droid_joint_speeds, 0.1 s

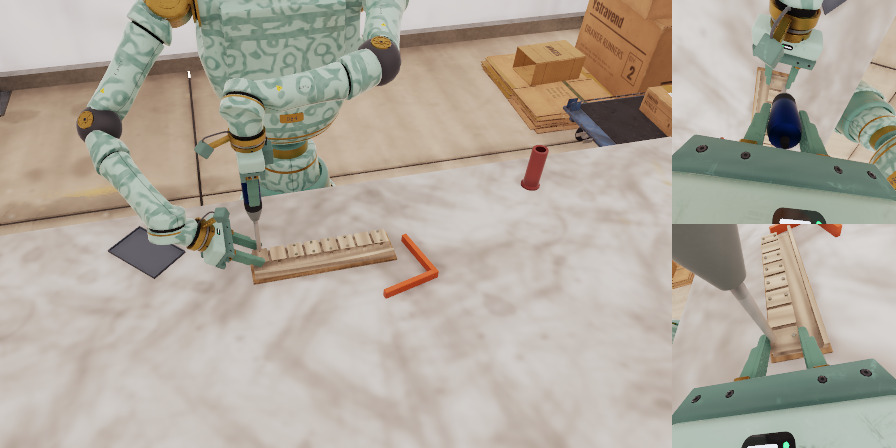R joints 43 41 -57 79 127 -67 115, 473 -138 792, -1 81 -59, 100 1 0, 40. L joints 90 -12 -87 64 117 -110 22, 460 -130 953, -1 -2 -100, -100 -1 1, 37. Torso joints 319. Base. Camera 1365 -165 1711, -71 16 -69, 22 98 0

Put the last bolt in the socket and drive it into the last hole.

[0.00, 0.00, 0.00, 0.00, 0.00, 0.00, 0.00, 0.72, 0.00, 0.00, 0.00, 0.00, 0.00, 0.00, 0.00, 0.75, 0.000, 0.000, 0.000, 0.00]
